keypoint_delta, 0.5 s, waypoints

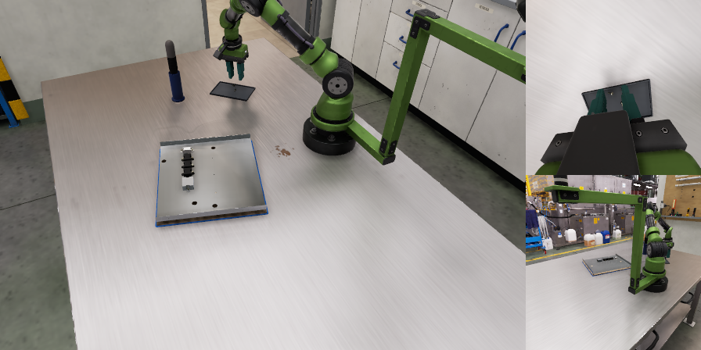R -98 705 1339, 5 99 11, 93 -1 -36, 30. Camera 752, 0 67 74, 100 0 0

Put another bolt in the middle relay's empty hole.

R509497517486501473487503476
